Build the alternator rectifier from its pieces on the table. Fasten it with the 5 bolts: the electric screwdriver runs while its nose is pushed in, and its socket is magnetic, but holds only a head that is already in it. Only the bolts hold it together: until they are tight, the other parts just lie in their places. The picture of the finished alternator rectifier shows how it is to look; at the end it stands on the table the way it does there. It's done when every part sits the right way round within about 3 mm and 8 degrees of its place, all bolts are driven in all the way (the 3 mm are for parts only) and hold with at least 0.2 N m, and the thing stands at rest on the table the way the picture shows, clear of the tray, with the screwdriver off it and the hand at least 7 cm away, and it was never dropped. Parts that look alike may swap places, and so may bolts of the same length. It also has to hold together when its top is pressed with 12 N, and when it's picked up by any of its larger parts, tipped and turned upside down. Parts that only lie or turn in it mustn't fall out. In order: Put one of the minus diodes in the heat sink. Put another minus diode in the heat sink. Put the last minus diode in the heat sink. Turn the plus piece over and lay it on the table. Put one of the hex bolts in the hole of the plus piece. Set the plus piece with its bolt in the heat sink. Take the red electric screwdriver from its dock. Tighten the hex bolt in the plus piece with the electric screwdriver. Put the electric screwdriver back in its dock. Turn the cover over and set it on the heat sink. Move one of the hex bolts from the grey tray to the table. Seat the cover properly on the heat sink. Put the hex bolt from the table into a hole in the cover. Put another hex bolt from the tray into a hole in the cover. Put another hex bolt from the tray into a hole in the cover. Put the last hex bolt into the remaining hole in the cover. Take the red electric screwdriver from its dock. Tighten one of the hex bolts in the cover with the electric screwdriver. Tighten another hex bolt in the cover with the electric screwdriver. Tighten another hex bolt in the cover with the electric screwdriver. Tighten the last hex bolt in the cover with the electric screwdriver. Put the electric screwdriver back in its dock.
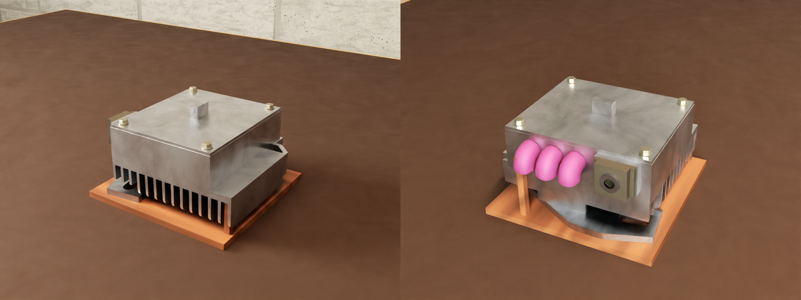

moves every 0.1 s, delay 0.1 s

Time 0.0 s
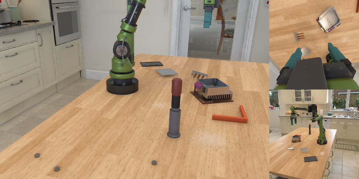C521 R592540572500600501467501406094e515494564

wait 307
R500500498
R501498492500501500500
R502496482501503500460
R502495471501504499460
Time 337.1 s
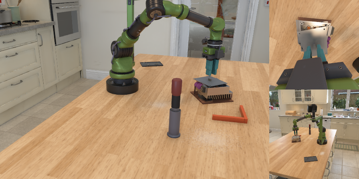C521 R593593540499600500410499457022e522515517

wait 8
R500502500
R500504501
R499508501500501500500
R498512500
R499513500
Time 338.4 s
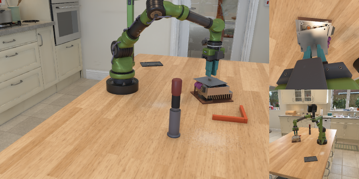C521 R593595540499600500410499457022e522515517

R500512500
R500509500e502507495
R500505500
R500503500
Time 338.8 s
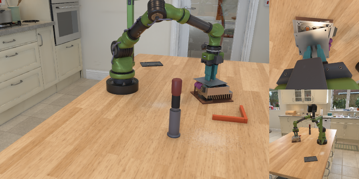C521 R592600540499600500410499457022e523518515

hold
hold
R500499500500500500478
hold
hold
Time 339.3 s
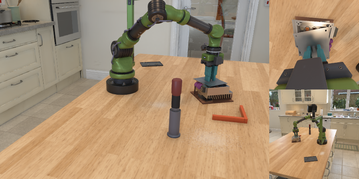C521 R592600540499600500410499457022e524518515

hold
hold
hold
hold
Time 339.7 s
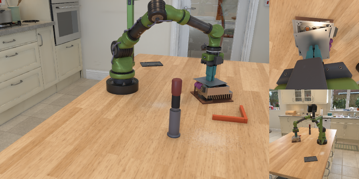C521 R592600540500600500410500457007e523518515

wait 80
R500498499
R500496498500502500500
R502494495500507500500
R504495492500512500500
R504498490500516500500
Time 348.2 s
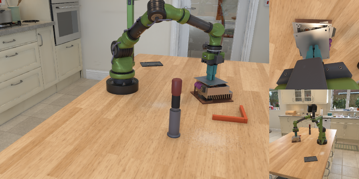C521 R593598539499600500407499464007e523517515

R504501490500516500500
R502504493500510500500
R501505497
R500504499500501499500
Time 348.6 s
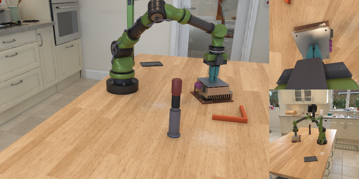C521 R594599535499600500402499481007e523518515

R500502500
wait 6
R501500500
hold
hold
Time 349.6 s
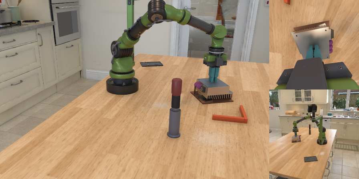C521 R594600535500600500402500482007e523518515

hold
hold
hold
R500501500500500500514
R500501500500500500509
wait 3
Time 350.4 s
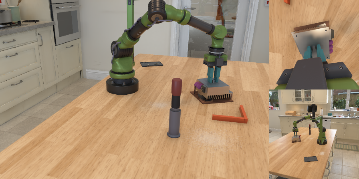C521 R594600535500600500402500482016e524518515

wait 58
R500499500
R500497500
R500494500
R499491500
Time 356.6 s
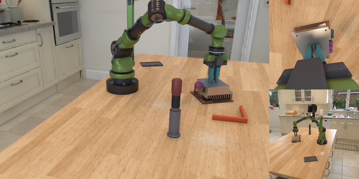C521 R594600535500600500402500482016e523518515

R499489502500499500500
R499488505500497500500
R497490509499493501495e498497502
R493494515499486501500
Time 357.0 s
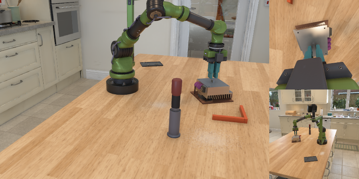C521 R594595536500600500402500479016e522516516

R489498522499481500500
R487501527499476500500
R486503530499474501500
R486504531499473501500e503498504
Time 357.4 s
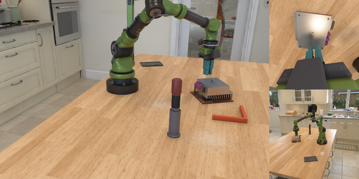C521 R590594545500600498411499454011e521513518

R486503531499473501500
R486502532499473501500
R487502532498473501500
R487503532498473501500e508500507
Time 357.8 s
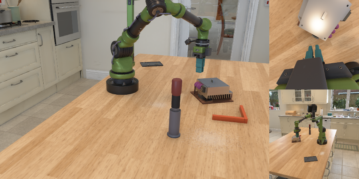C521 R583596560500600496440496420011e523512521

R487504532499473501500
R486503532499473501500
R486502532499474501500
R486502533499474501500e511501511
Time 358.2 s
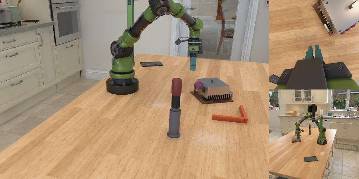C521 R577597574501600493477494403011e526512525

R487502533499473501500
R487502532498473501500
R487502531498473501500
R486503531498474501500e513503516
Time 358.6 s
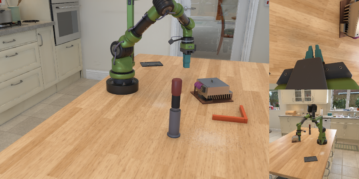C521 R573598586502600492513491401011e531512531

R486503531498474501500
R487502531498473501500
R487502531498473501500
R486502532499474501500e513505521
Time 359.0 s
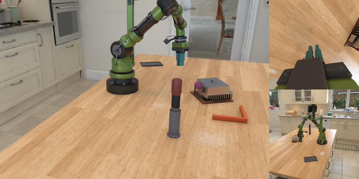C521 R566599602505599489555489417011e537513539

R486502532498474501500
R485502531498473501500
R485502531498473501500
R487502531498474501500e510506526
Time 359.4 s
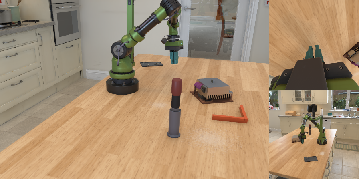C521 R560600615507599489583488446011e542514549

R488502531497474501500
R488503532497474501500
R487503532497473501500
R487503532497473501500
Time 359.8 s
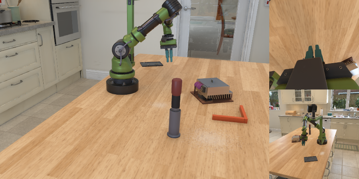C521 R555601629510599488598488483011e545516562

R487503532497474501500e503508529
R486502532497474501500
R486502532497474501500
R487503532497473501500
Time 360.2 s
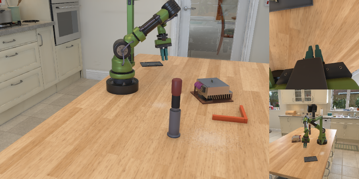C521 R549602643514598488597490524011e546519575

R487503533497473501500e497509530
R487502533497474500500
R487503532497474500500
R487502532497473500500
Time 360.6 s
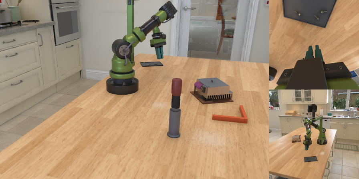C521 R543603657517598489580493560011e544523589

R487502532496473500500
R487503532496474500500e490512528
R488505529497476500500
R490508524497480500500
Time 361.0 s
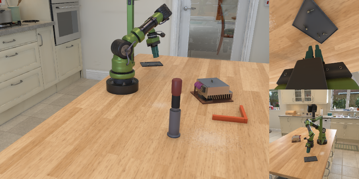C521 R538604671521597490550498586011e540526602

R493511518498486500500
R496515511499492500500
R498515505500496500500
R499512502
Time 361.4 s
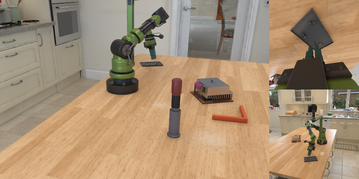C521 R535610678522597491534501594011e537531609

R499507501
R499503500
hold
hold
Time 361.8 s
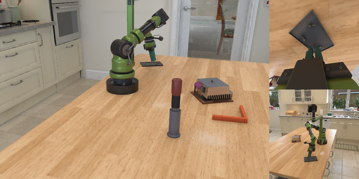C521 R535612678522597492533500594011e537533610

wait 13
R502501500
R505502499500499500500
R510504497500497500500
R515506496500496500500
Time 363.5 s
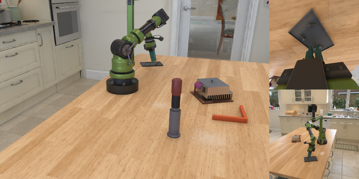C521 R535613678522597492533500594011e537533610

R516508496500497500500
R512509497500498500500
R508509498500498500500e506507498
R503508499
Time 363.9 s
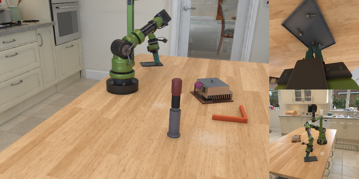C521 R542616676523597493528500596011e540534608

R500506499
R500504499
hold
R500502500
